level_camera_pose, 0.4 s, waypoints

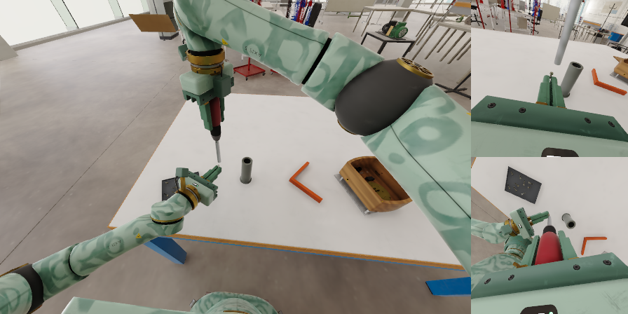R -54 232 335, 0 100 0, 58 0 81, 35. L -63 428 327, 50 20 84, 86 2 -51, 2. Base. Head 6 48. Camera 1298, 0 74 67, 100 0 0
R487558334500600500558500581035 L484607332550520584586502449002 B500500500 E500500

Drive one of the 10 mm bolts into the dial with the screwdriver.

R487559334500600500558500582025 L486606331550512586586501449005
